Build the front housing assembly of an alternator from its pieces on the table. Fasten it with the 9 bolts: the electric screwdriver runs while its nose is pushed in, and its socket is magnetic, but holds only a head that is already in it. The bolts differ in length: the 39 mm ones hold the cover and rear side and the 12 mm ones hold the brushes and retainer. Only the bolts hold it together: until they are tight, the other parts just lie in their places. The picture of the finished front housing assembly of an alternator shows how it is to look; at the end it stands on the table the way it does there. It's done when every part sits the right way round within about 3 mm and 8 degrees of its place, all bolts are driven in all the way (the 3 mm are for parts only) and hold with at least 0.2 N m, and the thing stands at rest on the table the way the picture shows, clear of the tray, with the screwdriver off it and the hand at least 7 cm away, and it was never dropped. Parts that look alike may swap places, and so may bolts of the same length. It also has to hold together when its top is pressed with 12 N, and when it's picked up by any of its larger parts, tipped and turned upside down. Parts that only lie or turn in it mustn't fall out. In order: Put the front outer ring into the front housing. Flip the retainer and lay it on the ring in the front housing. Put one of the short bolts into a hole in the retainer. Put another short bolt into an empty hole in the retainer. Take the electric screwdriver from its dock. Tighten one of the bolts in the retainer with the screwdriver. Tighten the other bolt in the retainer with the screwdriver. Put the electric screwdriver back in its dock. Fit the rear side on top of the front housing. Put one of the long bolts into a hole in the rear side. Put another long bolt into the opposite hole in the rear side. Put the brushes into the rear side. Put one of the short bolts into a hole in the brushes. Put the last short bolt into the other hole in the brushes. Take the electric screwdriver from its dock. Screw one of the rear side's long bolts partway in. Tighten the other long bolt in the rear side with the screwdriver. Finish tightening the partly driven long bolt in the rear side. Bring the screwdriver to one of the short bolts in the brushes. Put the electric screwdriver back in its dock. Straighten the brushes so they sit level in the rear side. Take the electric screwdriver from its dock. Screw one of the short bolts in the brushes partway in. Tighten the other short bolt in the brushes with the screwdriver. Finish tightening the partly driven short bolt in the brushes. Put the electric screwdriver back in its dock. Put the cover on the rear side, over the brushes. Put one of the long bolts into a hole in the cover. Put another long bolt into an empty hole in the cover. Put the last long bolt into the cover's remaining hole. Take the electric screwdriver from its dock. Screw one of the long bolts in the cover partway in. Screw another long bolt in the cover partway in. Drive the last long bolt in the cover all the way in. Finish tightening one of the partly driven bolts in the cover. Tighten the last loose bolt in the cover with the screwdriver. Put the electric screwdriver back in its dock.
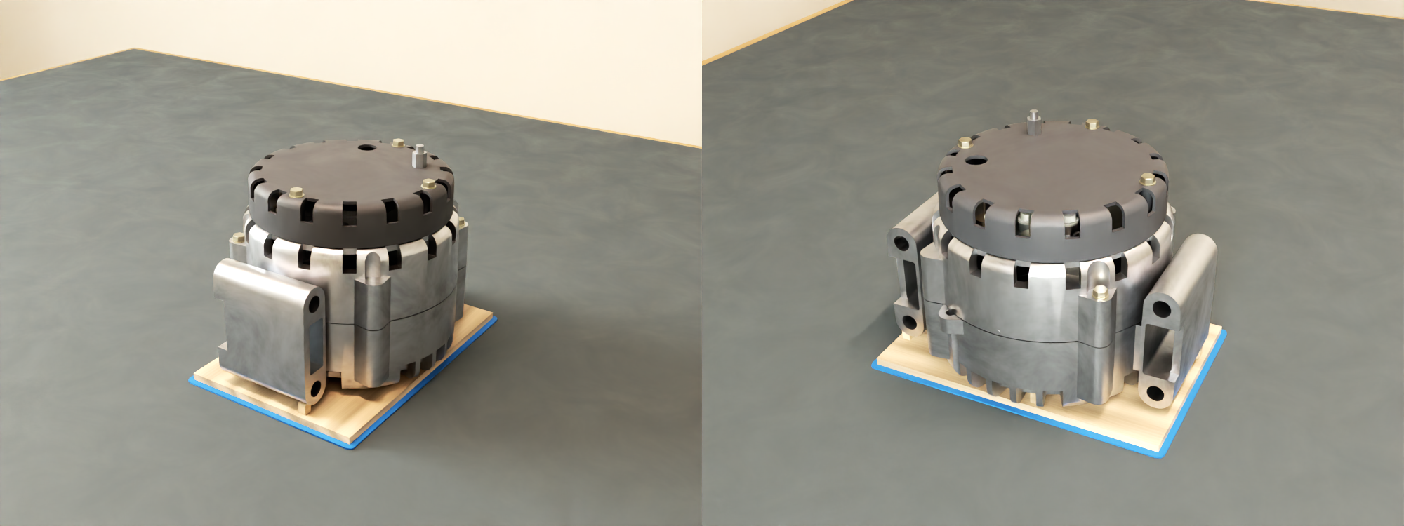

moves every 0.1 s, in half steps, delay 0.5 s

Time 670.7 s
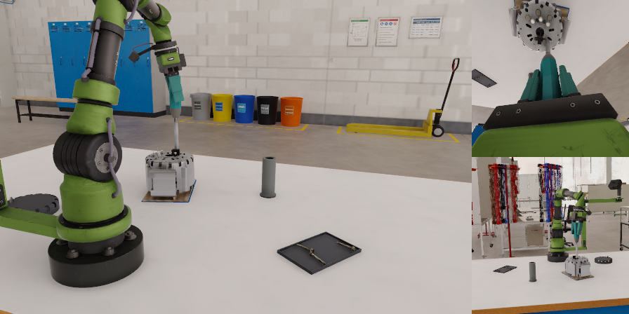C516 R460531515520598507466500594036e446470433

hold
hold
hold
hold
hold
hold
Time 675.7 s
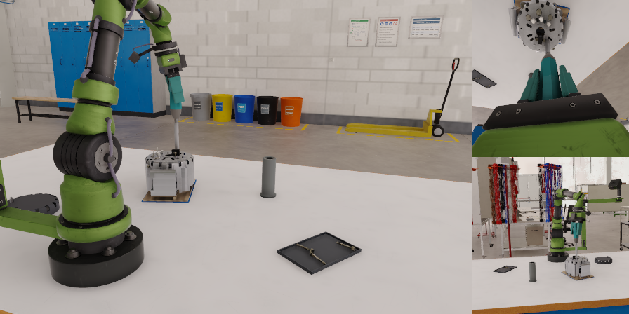C516 R461531514520598508466499594036e446470432

hold
hold
hold
hold
hold
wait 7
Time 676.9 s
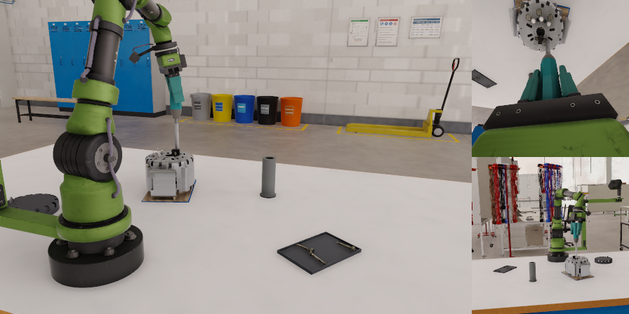C516 R461531514520598508466499594036e446470432

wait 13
R500498500
R499496504
R499492504
R500488502
R500488498
R501494494
R502498490
R503498488
R500498490
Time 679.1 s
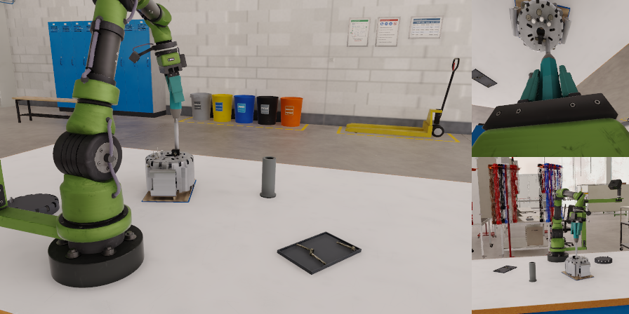C516 R461531514520598507466500594036e446470433

R499498494
R499498496
hold
hold
hold
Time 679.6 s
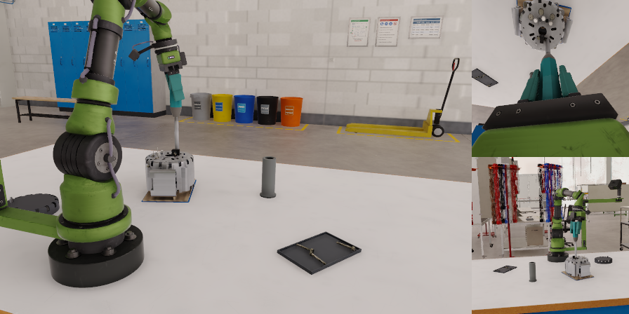C516 R461530513520598507466500594036e445470431

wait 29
R500500498
hold
hold
hold
R500496500
hold
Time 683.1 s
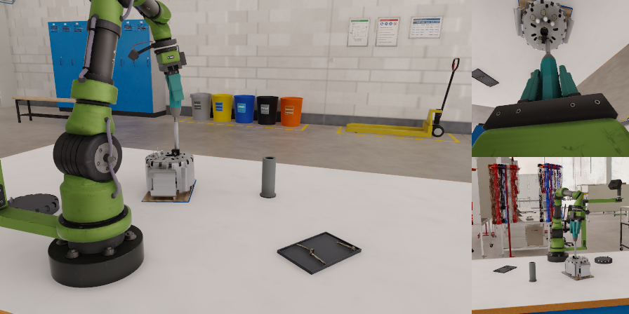C516 R461530512520598507466500594036e445469430

R500498500
hold
hold
hold
hold
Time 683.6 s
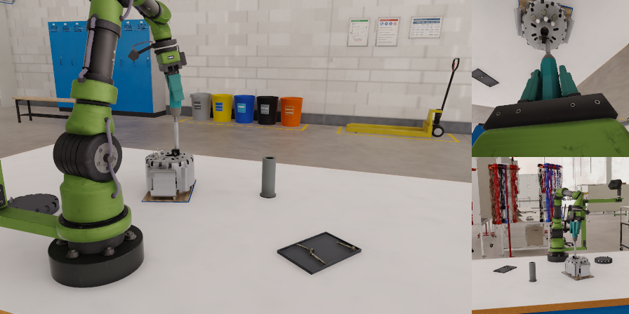C516 R461530511520598507466500594036e445469430

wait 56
R500500502
R500502502
hold
R498500500
R498502500
hold
R500502498
hold
R500504498
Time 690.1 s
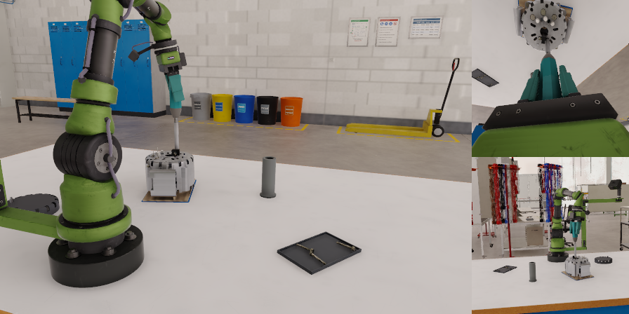C516 R461530512520598507466500594036e445469430

hold
hold
hold
hold
hold
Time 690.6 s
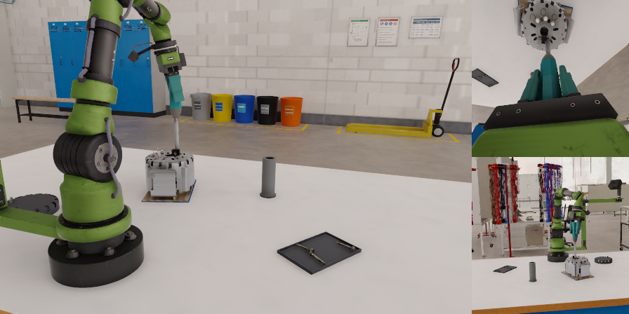C516 R461530512520598508466500594036e445469430

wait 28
R500500500
R500498502
R500496502
R500494500
R500492500
R504492501
R508494502
R512496501
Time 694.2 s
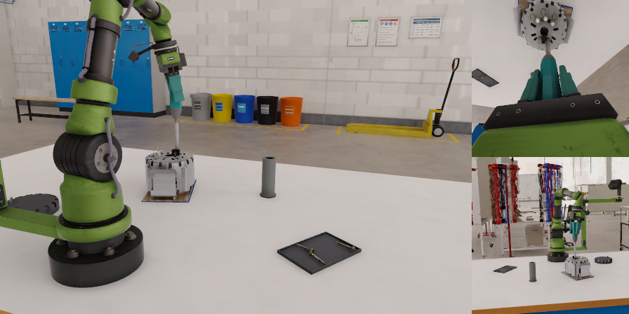C516 R461531512520598507466500594036e445469430

R512498501
R510498500
R506498499
hold
hold
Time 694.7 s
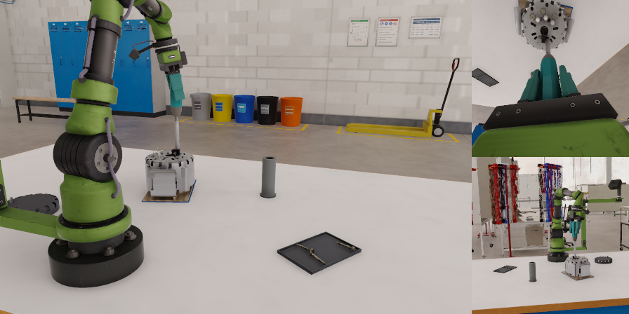C516 R462529512520598507466500594036e445469430

hold
hold
hold
hold
hold
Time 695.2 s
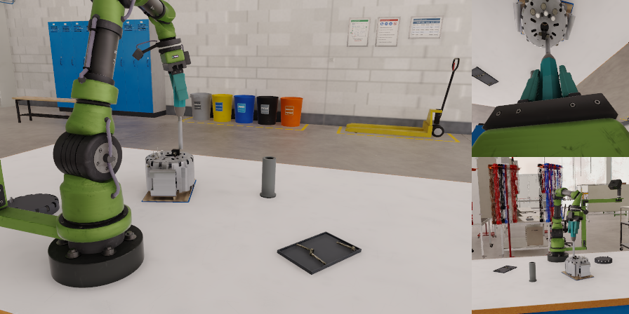C516 R464529512520598507466500594036e446469430

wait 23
R496500501
R492500500
R490498500
R490498500
R492500500
hold
R498500500
hold
R498498500
hold
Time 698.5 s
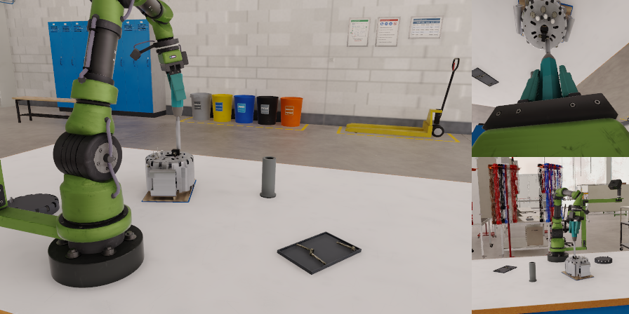C516 R462529512520598507466500594036e445469430

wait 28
R502500500
R500502500
R500502500
hold
R500500500
hold
R500502500
